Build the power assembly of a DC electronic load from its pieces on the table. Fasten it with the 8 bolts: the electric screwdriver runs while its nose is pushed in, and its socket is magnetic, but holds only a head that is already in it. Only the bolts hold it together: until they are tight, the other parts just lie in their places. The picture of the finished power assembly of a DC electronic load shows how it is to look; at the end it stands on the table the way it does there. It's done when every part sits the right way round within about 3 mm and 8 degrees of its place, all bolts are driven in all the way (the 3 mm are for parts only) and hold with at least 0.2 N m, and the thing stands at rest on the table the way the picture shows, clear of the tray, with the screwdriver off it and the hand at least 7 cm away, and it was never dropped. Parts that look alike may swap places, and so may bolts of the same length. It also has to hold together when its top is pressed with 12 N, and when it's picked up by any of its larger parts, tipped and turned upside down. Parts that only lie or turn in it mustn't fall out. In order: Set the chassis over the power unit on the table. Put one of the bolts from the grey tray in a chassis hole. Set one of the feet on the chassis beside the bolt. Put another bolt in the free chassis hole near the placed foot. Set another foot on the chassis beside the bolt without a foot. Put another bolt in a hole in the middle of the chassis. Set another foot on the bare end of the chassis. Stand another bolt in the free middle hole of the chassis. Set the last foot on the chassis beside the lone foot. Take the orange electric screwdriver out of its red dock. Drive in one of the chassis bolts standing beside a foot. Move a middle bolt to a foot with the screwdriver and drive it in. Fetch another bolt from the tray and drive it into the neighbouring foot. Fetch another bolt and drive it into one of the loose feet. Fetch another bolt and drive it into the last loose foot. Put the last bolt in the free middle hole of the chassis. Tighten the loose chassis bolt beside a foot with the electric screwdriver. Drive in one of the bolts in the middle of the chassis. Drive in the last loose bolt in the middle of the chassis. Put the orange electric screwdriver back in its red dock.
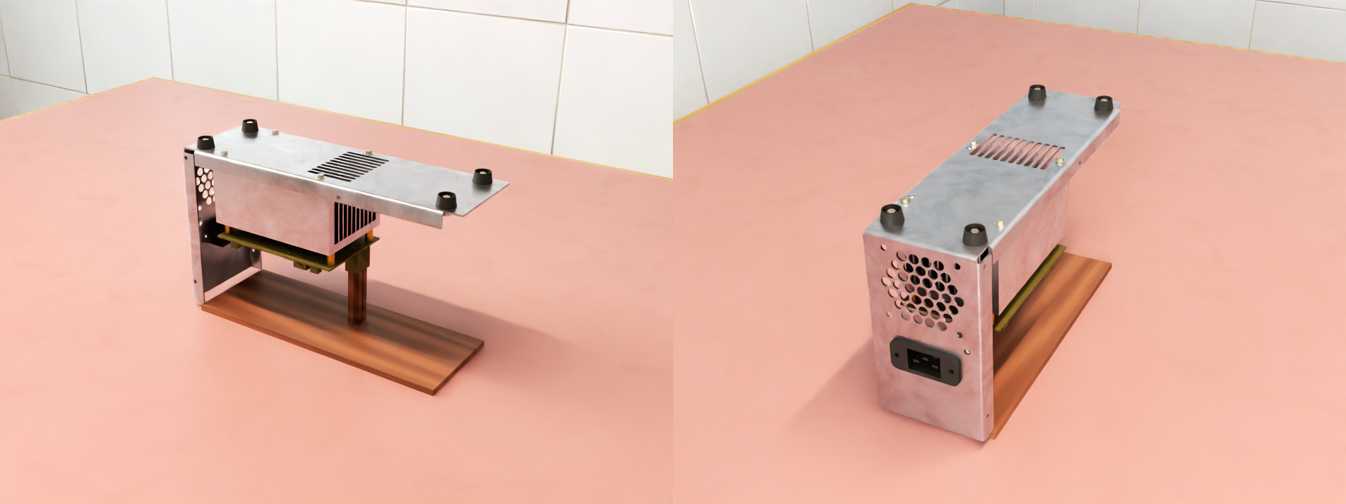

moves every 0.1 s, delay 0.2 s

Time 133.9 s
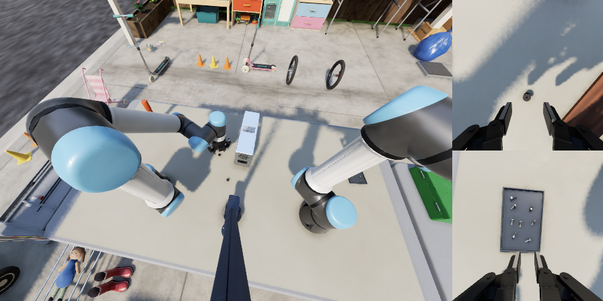C560 R689691349493598480400493500022 L491697360499600500594501534050

R505502497483506504500
R505502497483506504500
R505502497483506503500
R505502497483506503500
R504502497483506502500
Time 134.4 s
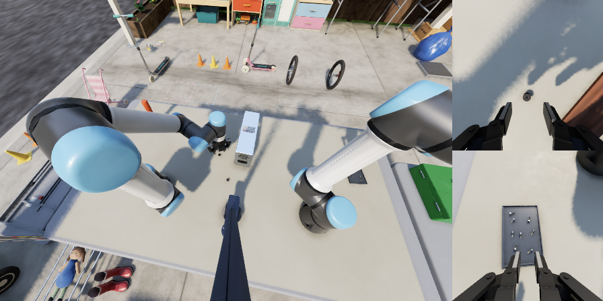C560 R692692347483587453402489515022 L491697360499600500594501534050

R505502497483506502500
R505502497483505502500
R505502497483505502500
R505501497483504501500
R504502498483504501500
